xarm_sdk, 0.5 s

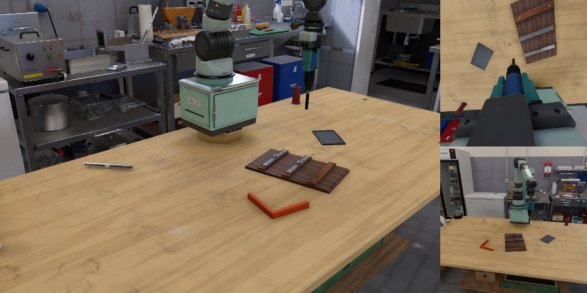R 343 120 332, 0 1 -100, 10 -100 -1, 36. Camera 1220 -1065 647, -69 60 -40, 66 75 0
arm.set_servo_cartesian([342.9, 120.2, 332.4, -179.6, -0.2, 5.6])
arm.set_gripper_position(323)

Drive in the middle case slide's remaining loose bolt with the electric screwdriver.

arm.set_servo_cartesian([400.8, 23.7, 302.6, -179.9, -0.3, 4.7])
arm.set_gripper_position(0)
